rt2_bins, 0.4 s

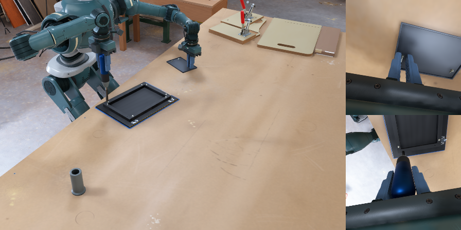R 312 -260 216, 0 -1 -100, 99 -17 0, 35. L 457 268 19, 0 0 -100, -91 42 0, 11. Base. Camera 1247 -1395 991, -39 72 -58, 88 48 2

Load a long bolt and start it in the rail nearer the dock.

0 128 128 126 128 128 128 255 127 129 126 128 128 128 230 128 128 128
